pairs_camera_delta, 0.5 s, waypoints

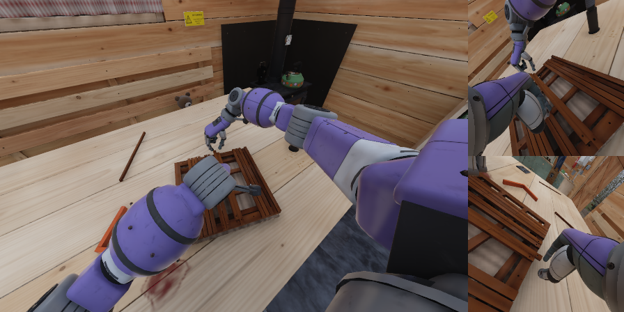R -78 -36 673, -4 72 70, -95 20 -25, 9, tips 15 30 124, 15 64 126, 7 44 74, -10 40 66. L -31 107 481, 0 71 71, 5 71 -71, 0, tips 21 -44 80, 18 -48 124, 6 -44 74, -10 -40 66. Base. Head -37 45. Camera 499, 0 -70 -71

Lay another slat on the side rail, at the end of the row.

R: position x=+9 y=+2 z=-2 rotation rx=+0.0 ry=-0.1 rz=+0.0 grip=-1 thumb thumb_x=+0 thumb_y=+0 thumb_z=+1 index index_x=+0 index_y=+0 index_z=+0 middle middle_x=+0 middle_y=+0 middle_z=+0 ring ring_x=-1 ring_y=+0 ring_z=-1 | L: position x=+0 y=+0 z=+0 rotation rx=-0.1 ry=+0.0 rz=+0.0 thumb thumb_x=+0 thumb_y=+0 thumb_z=+0 index index_x=+0 index_y=+0 index_z=+0 middle middle_x=+0 middle_y=+0 middle_z=-1 ring ring_x=+0 ring_y=+0 ring_z=+0
